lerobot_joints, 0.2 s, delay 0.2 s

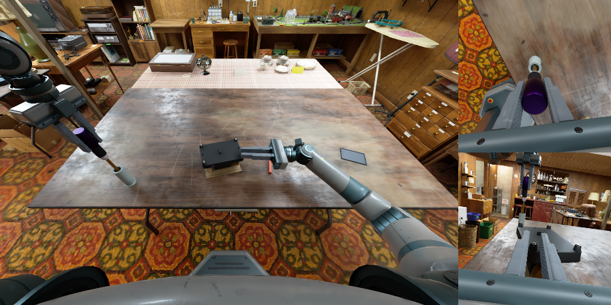R joints 27 41 -42 100 -42 52 -87, 535 -61 896, 1 100 4, 100 -1 -1, 19. L joints 105 76 -91 117 -80 101 -63, 472 448 1018, 0 0 -100, 96 -26 0, 34. Torso joints 660. Base. Head 0 50. Camera 132 1 1380, 64 0 -77, 0 -100 0
{"right_j1.pos": 27.4, "right_j2.pos": 41.2, "right_j3.pos": -41.6, "right_j4.pos": 99.6, "right_j5.pos": -42.2, "right_j6.pos": 52.2, "right_j7.pos": -86.8, "right_grip.pos": 15, "left_j1.pos": 105.4, "left_j2.pos": 75.5, "left_j3.pos": -91.0, "left_j4.pos": 117.3, "left_j5.pos": -80.2, "left_j6.pos": 100.5, "left_j7.pos": -62.6, "left_grip.pos": 27, "t1.pos": 659.6, "forward.pos": 0.0, "left.pos": 0.0, "turn_left.pos": 0.0, "pan.pos": -0.1, "tilt.pos": 49.9}

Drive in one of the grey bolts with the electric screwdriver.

{"right_j1.pos": 27.5, "right_j2.pos": 41.2, "right_j3.pos": -41.6, "right_j4.pos": 99.7, "right_j5.pos": -42.2, "right_j6.pos": 52.2, "right_j7.pos": -86.7, "right_grip.pos": 15, "left_j1.pos": 108.4, "left_j2.pos": 74.1, "left_j3.pos": -88.0, "left_j4.pos": 115.4, "left_j5.pos": -76.8, "left_j6.pos": 105.5, "left_j7.pos": -62.2, "left_grip.pos": 1, "t1.pos": 659.6, "forward.pos": 0.1, "left.pos": 0.2, "turn_left.pos": 0.0, "pan.pos": 0.0, "tilt.pos": 50.0}
